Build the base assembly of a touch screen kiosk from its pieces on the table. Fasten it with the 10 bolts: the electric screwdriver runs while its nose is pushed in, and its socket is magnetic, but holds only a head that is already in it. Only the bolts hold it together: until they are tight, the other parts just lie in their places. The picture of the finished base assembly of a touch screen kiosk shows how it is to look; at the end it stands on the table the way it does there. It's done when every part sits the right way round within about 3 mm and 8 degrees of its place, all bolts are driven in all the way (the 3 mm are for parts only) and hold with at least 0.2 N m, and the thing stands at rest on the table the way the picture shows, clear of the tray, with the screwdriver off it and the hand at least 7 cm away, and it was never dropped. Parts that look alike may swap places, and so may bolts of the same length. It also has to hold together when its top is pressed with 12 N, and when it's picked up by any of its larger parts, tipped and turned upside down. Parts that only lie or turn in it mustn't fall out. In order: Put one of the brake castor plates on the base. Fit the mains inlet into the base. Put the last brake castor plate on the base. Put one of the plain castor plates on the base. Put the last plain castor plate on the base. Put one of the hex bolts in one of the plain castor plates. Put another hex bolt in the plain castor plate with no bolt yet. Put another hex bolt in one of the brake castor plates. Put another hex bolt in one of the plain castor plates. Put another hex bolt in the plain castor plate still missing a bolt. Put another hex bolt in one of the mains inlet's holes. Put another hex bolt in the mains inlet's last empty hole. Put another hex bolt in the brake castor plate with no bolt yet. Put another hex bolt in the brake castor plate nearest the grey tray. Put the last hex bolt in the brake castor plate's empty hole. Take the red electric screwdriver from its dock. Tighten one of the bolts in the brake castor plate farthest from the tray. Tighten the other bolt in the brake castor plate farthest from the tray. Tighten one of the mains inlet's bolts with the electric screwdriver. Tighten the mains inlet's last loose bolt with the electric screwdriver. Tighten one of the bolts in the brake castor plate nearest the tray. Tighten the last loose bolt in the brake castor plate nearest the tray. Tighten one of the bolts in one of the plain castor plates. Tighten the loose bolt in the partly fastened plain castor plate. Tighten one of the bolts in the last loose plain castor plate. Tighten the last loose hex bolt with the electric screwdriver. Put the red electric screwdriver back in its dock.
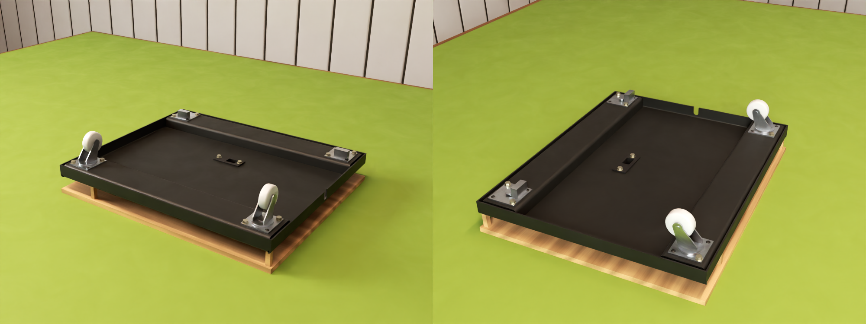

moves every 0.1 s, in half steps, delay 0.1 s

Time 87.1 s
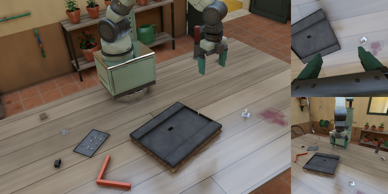C536 R555652498500600500587500549094e497550535

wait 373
R500498500
R497488498
R489480491498500499497
R465484473493500499500
R443492453490500500494
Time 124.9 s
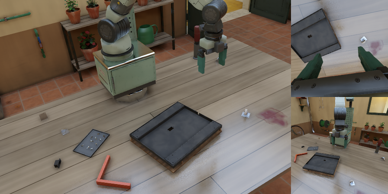C536 R554649496501600499587500549094e494548536

R427502441487498500500
R419510434486498499496
R414514441486500499500
R409514447487500500497
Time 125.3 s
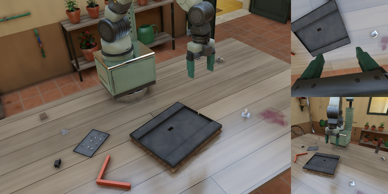C536 R538650484501599489587504549084e487544535

R403516449489498501500
R405520449490498500496
R404520450490500500500
R406518455490500500497
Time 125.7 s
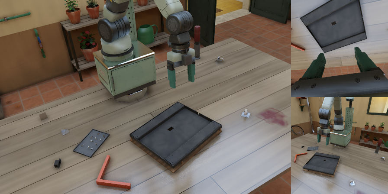C536 R518654473501598481587508549077e480542533

R406518462492498501500
R401518471492498501496
R399520477
R399522480494500501496
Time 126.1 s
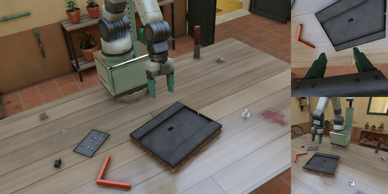C536 R497658466501597475586511550070e472541531

R398526484
R396528490496498502496
R392530492
R395530492500500503496
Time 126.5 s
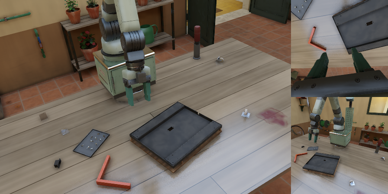C536 R475664463501596473585513550062e463542526

R396532497503500502500
R401532506503498502496
R401534514503498502500
R402536518503500502496
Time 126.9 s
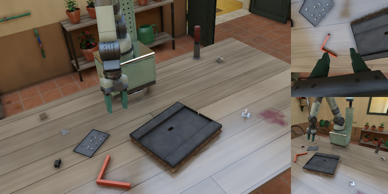C536 R454670464500597474585514551054e450544520

R400538521506500502500
R401538519508500503496
R399538522509500505500
R402538528510498503496
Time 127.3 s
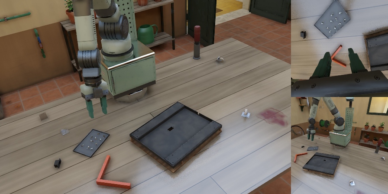C536 R432679468498598479585513552046e436548515

R405536537513498503500
R410534541513500505497
R411536542513500505500
R412538541516500505496
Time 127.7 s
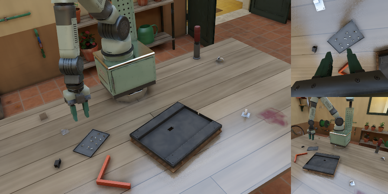C536 R412686476496599488584510554039e423554513

R414538545518500504500
R417540552519500505496
R419544558519500505500
R427548557519500505497
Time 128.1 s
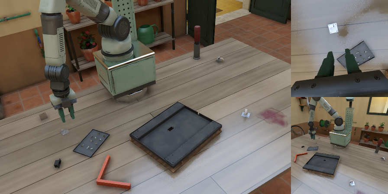C536 R395695486493600501583505555031e413561510

R434552555519500505500
R446552547518500504500
R465544529510500503500
R483532512
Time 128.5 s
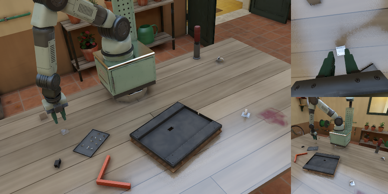C536 R382705497491599513583500555028e406571505

R496516502
hold
hold
R500500500
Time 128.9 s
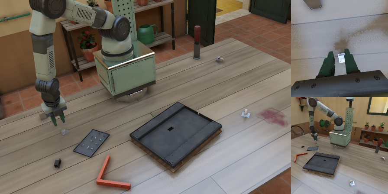C536 R381708498490599514583500556028e406573504

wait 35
R501502498
R504508495
R508516493502498501500
R510522490
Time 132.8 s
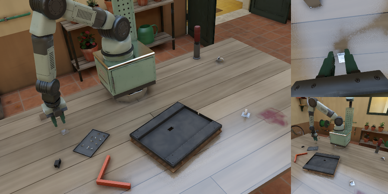C536 R382710497490598514583500556028e407574502

R510526490
R508526493
R507524495
R502520497
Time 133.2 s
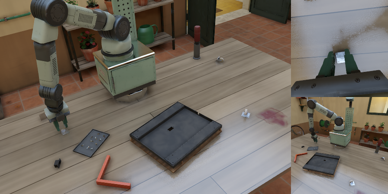C536 R383716495490598515583500556028e407579498

R500514500
R499508502
hold
hold
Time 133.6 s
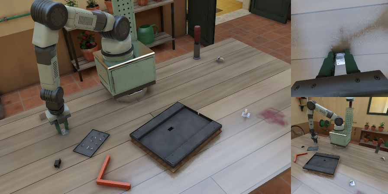C536 R383717495490598514583500556028e407581497

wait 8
R500500500500500500472
hold
hold
hold
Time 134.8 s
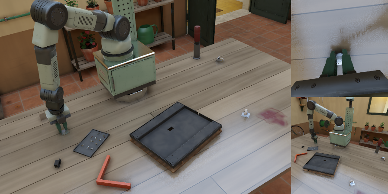C536 R383717495490598515583500556017e407581497

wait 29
R500498500
R501488498
R507474495498504499500
R522460482496522499500
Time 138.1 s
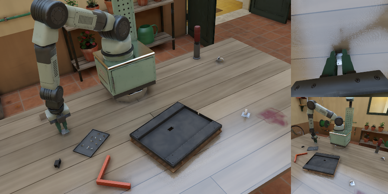C536 R384715495490598514583500555017e407578498

R539452467490540500500
R553460455488552499500
R561470451488558499500
R565478452488562499500
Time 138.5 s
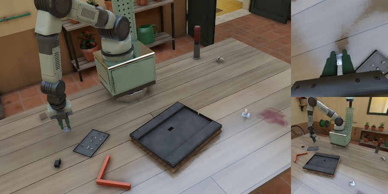C536 R394706486494599509597503523017e414571500

R567482456490564497500
R569484460489564494500
R571484461491562495500
R573486465491562495500
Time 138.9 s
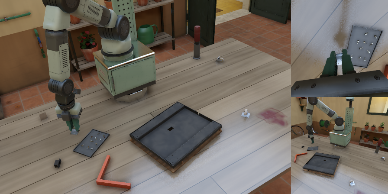C536 R408703477500600503597501477017e423567498

R575490469492564494500
R574492474495562493500
R575492475495562493500
R576492478495562493500
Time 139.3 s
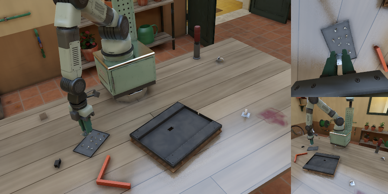C536 R424701471504600497576496436017e432565497

R577492479496562492500
R576494484499562492500
R581494487499564492500
R581496494499562492500
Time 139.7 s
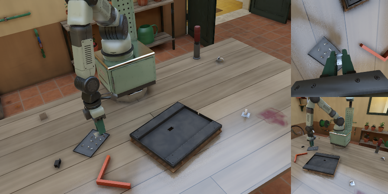C536 R441699467507600493539491408017e443563496

R578498498500562490500
R578502500502562491500
R582504503502562491500
R578502508502562491500
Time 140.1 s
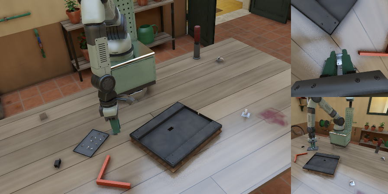C536 R458700467509599490493490401017e451563495

R575500511503562490500
R577502512503562490500
R573508514505560491500
R566512513505560491500
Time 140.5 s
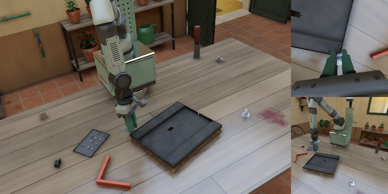C536 R473700470511599487449494414017e454564494

R555514510505556491500
R529516502503538492500
R504520495502518497500
R494514495
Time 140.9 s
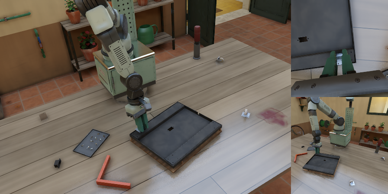C536 R481703471511598486427499432017e447569491

hold
hold
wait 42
R494502498
R487506495
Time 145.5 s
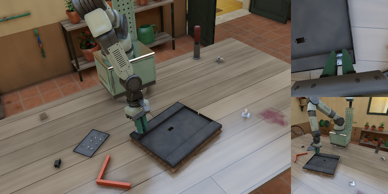C536 R480705470511598487427499432017e446571489

R485510493
R489512494500502500500
R494512498
R497508500
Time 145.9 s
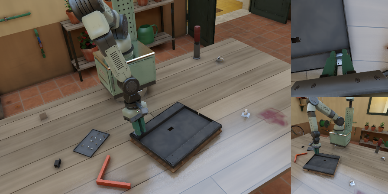C536 R477707469511598487426499433017e443573488

R499506502
hold
hold
hold
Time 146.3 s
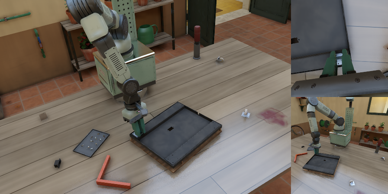C536 R477707469511598486426499433017e443574488

hold
Re517498501
hold
hold
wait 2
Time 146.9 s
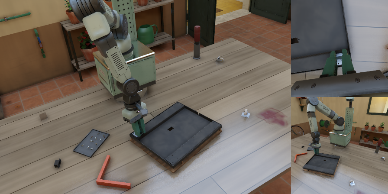C536 R477707469512598486426499433017e445573488

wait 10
R499502502
R499498502
R499498502503500500500
hold
R499502502502498501500
R499506502
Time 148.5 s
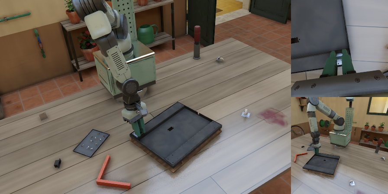C536 R477707469512599488426500432017e447572488

R500506503502500501500
hold
hold
hold
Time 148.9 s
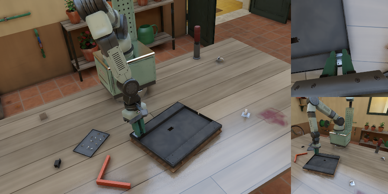C536 R477707469511599488426500432017e448572488

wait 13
R499504502500500500515
R499504502500500500508
hold
hold
hold
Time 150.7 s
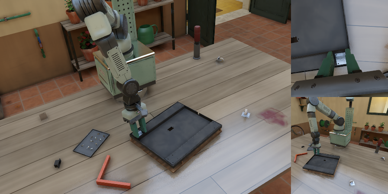C536 R477708469511599488426500432025e447573488

hold
hold
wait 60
R499492502
R498480503500500500506
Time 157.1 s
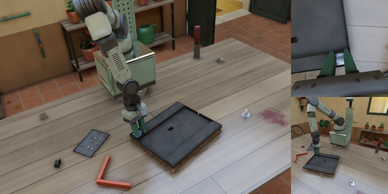C536 R477707469511599488426500432025e447572488

R482466496501494498500
R460452484500484497500e581446546
R437454471500476497500e560460537
R417470463500468497504
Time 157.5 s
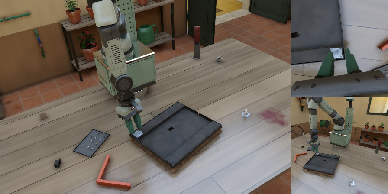C536 R469699466514598489434501425031e458563496

R401488461500464503500
R398498458499466507504
R398504458500468513500
R397506460500468516503
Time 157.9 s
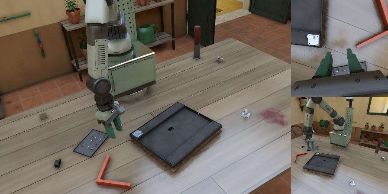C536 R448697458512599493454499411039e454565493

R394510460501468521500
R390512459503470525503
R396514464503472528500
R397514470505474529503
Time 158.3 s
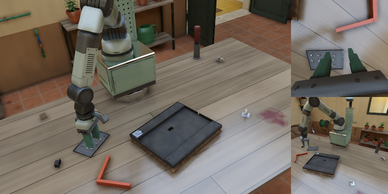C536 R425700450496600496476495403045e454573488

R397516473507474531500
R394516476507476533500
R398522478507478533500
R408530481507480531500
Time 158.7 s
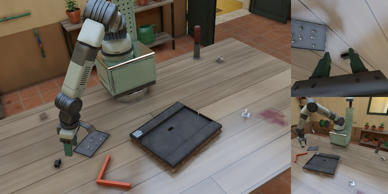C536 R403703445474597499495498400048e456584481

R433534485506486522500
R466530491501494511505
R488520499
R499510502
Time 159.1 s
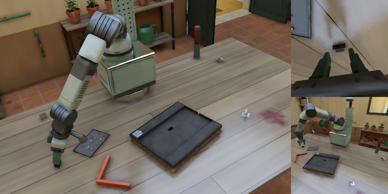C536 R393709443465594500501500400053e455593477

R502502501500500500497
hold
hold
hold
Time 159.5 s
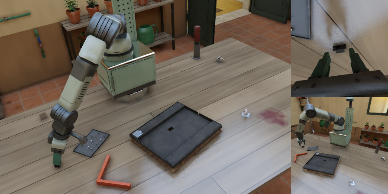C536 R393709443465594500501500400050e456593477

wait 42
R498508499
R498518499
R498526499
R496530499497500500500
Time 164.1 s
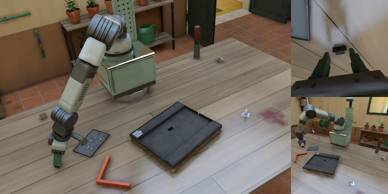C536 R393713443465594500501500400050e455596476

R494528498
R494522501
R497514500
hold
